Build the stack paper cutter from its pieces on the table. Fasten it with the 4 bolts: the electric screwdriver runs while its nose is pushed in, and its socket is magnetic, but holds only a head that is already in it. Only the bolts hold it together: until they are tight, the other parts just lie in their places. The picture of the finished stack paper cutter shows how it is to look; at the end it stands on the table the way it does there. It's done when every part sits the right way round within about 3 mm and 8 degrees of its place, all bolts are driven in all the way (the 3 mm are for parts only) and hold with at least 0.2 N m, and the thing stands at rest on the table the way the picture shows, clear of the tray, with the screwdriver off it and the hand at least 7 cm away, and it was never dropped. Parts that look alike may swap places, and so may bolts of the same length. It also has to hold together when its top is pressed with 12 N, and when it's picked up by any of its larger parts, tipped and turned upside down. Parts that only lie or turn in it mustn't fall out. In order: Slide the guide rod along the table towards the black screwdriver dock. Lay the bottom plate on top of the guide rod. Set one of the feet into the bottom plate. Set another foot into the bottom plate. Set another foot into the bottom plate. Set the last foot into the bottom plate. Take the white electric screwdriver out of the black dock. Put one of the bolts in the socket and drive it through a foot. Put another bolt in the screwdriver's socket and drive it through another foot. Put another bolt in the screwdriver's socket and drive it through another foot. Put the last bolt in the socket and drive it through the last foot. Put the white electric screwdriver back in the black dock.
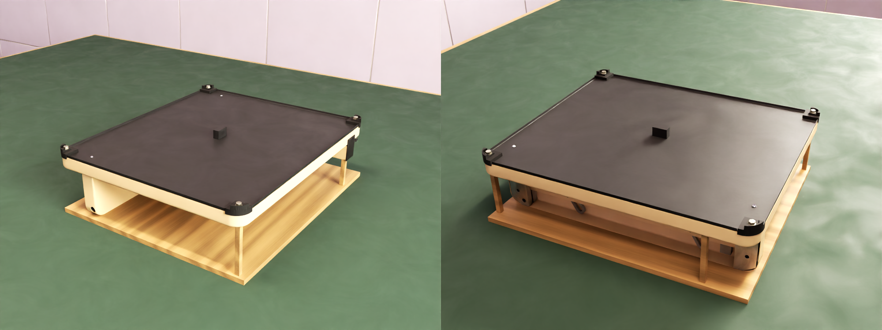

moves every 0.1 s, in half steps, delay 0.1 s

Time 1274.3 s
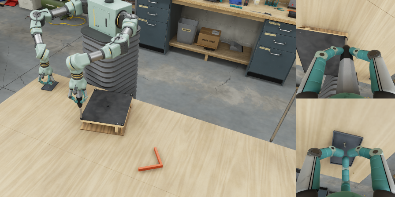C538 R346783638500600500412500547011t500487632i511507633m488507633e326688695 L425735538500600497415499447021t500518645i513493646m481487645e475674589

hold
hold
L505544502
hold
hold
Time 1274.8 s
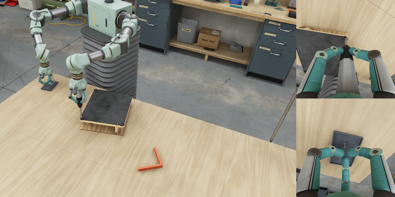C538 R346783638500600500412500547011t500487632i511507633m488507633e326688695 L425735538500600497415499447021t500518645i513493646m481487645e475674589

hold
hold
hold
hold
hold
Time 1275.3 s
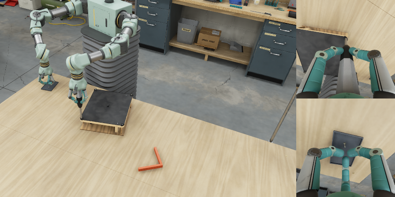C538 R346783638500600500412500547011t500487632i511507633m488507633e326688695 L425735538500600498415499447021t500518645i513493646m481487645e475674589

hold
hold
Le496494500
hold
hold
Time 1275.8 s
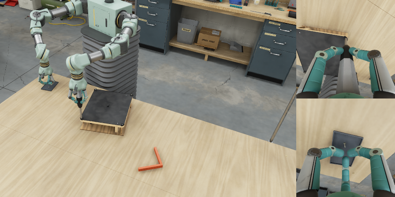C538 R346783639500600500412500547011t500487632i511507633m488507633e326687695 L425735538500600498415499447021t500518645i513494646m481487645e475672589

hold
L508542503
L506544504
hold
hold
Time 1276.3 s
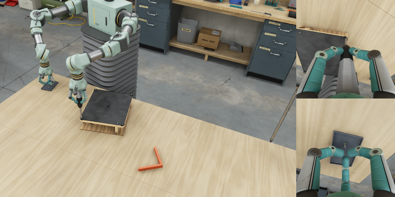C538 R346783638500600500412500547011t500487632i511507633m488507633e327687694 L425735538500600498415499447021t500518645i512493646m480487645e475671589

L504542505
hold
hold
L506544504
hold
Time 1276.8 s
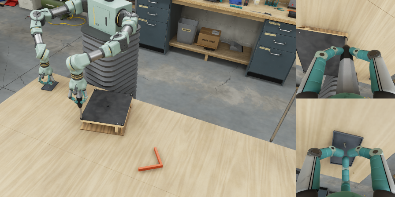C538 R346783638500600500412500547011t500487632i511507633m488507633e327687694 L425735538500600497415499447021t500518645i513493646m480487645e475671589

hold
hold
hold
hold
hold
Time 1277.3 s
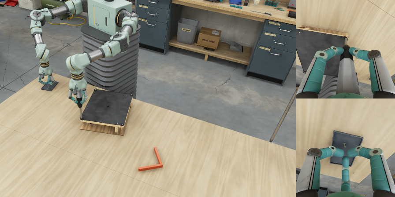C538 R346783638500600500412500547011t500487632i511507633m488507633e327687694 L425735538500600497415499447021t500518645i513493646m480487645e475671589

hold
hold
hold
hold
hold
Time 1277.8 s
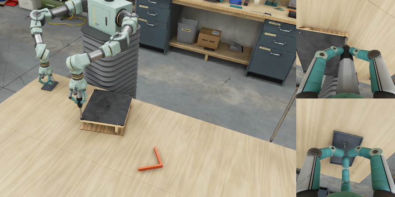C538 R346783638500600500412500547011t500487632i511507633m488507633e327687694 L425735538500600497415499447021t500518645i513493646m480487645e475671589

hold
hold
hold
hold
hold
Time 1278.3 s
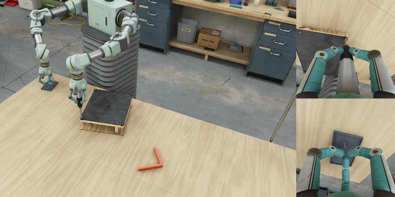C538 R346783638500600500412500547011t500487632i511507633m488507633e327687694 L425735538500600497415499447021t500518645i513493646m480487645e475671589

hold
hold
hold
hold
hold
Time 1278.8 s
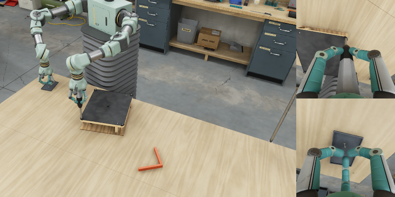C538 R346783638500600500412500547011t500487632i511507633m488507633e327687694 L425735538500600497415499447021t500518645i513493646m480487645e475671589

hold
hold
hold
hold
hold
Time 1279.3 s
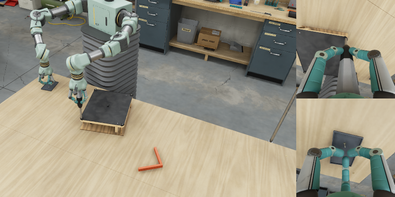C538 R346783638500600500412500547011t500487632i511507633m488507633e327687694 L425735538500600497415499447021t500518645i513493646m480487645e475671589

hold
hold
hold
hold
hold
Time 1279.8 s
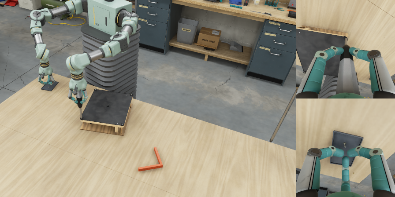C538 R346783638500600500412500547011t500487632i511507633m488507633e327687694 L425735538500600497415499447021t500518645i513493646m480487645e475671589

hold
hold
hold
hold
hold
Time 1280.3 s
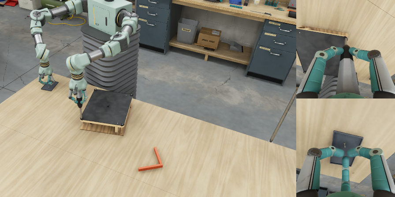C538 R346783638500600500412500547011t500487632i511507633m488507633e327687694 L425735538500600497415499447021t500518645i513493646m480487645e475671589

hold
hold
hold
hold
hold
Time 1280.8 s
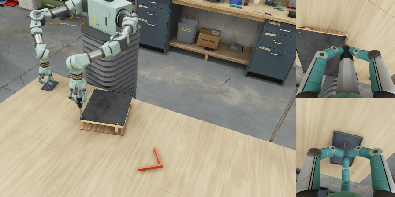C538 R346783638500600500412500547011t500487632i511507633m488507633e327687694 L425735538500600497415499447021t500518645i513493646m480487645e475671589

hold
hold
hold
hold
hold
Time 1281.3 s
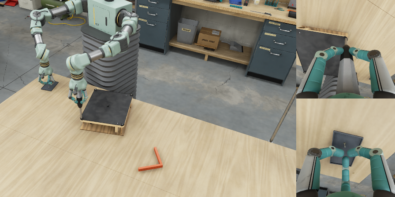C538 R346783638500600500412500547011t500487632i511507633m488507633e327687694 L425735538500600497415499447021t500518645i513493646m480487645e475671589

hold
hold
hold
hold
Lt500484493i477512485m522515488
